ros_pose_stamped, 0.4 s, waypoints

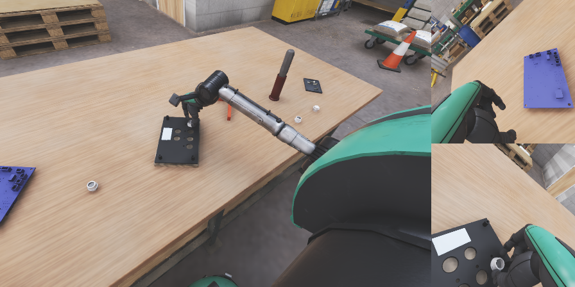R 575 -338 38, -1 0 -100, 99 -10 -1, 14, tips 15 26 124, 15 68 125, 7 43 73, -10 40 65, -21 39 59. L 530 338 113, 0 0 -100, -100 8 0, 23, tips 15 -20 125, 15 -74 126, 7 -43 74, -10 -40 66, -21 -39 59. Base. Head -38 42. Camera 126 -51 518, 49 -46 -74, -61 -79 9
right_pose: {position: {x: 0.5747, y: -0.3380, z: 0.0383}, orientation: {x: -0.742, y: -0.671, z: 0.002, w: 0.003}}
right_gripper: {position: 0.0145}
right_thumb: {thumb_x: 0.0151, thumb_y: 0.0260, thumb_z: 0.1244}
right_index: {index_x: 0.0152, index_y: 0.0680, index_z: 0.1254}
right_middle: {middle_x: 0.0065, middle_y: 0.0429, middle_z: 0.0733}
right_ring: {ring_x: -0.0097, ring_y: 0.0401, ring_z: 0.0654}
right_little: {little_x: -0.0214, little_y: 0.0394, little_z: 0.0589}
left_pose: {position: {x: 0.5303, y: 0.3382, z: 0.1130}, orientation: {x: 0.677, y: -0.736, z: 0.000, w: 0.000}}
left_gripper: {position: 0.0234}
left_thumb: {thumb_x: 0.0152, thumb_y: -0.0200, thumb_z: 0.1247}
left_index: {index_x: 0.0151, index_y: -0.0736, index_z: 0.1256}
left_middle: {middle_x: 0.0067, middle_y: -0.0432, middle_z: 0.0740}
left_ring: {ring_x: -0.0100, ring_y: -0.0400, ring_z: 0.0657}
left_little: {little_x: -0.0213, little_y: -0.0387, little_z: 0.0591}
base: {forward: 0.0000, left: 0.0000, turn_left: 0.000}
head: {pan: -0.662, tilt: 0.732}

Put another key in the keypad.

right_pose: {position: {x: 0.5692, y: -0.3133, z: 0.0741}, orientation: {x: -0.739, y: -0.674, z: 0.001, w: 0.002}}
right_gripper: {position: 0.0197}
right_thumb: {thumb_x: 0.0151, thumb_y: 0.0217, thumb_z: 0.1243}
right_index: {index_x: 0.0153, index_y: 0.0722, index_z: 0.1254}
right_middle: {middle_x: 0.0065, middle_y: 0.0439, middle_z: 0.0743}
right_ring: {ring_x: -0.0097, ring_y: 0.0402, ring_z: 0.0662}
right_little: {little_x: -0.0212, little_y: 0.0395, little_z: 0.0588}
left_thumb: {thumb_x: 0.0151, thumb_y: -0.0198, thumb_z: 0.1247}
left_index: {index_x: 0.0151, index_y: -0.0737, index_z: 0.1256}
left_middle: {middle_x: 0.0066, middle_y: -0.0433, middle_z: 0.0736}
left_little: {little_x: -0.0212, little_y: -0.0387, little_z: 0.0592}
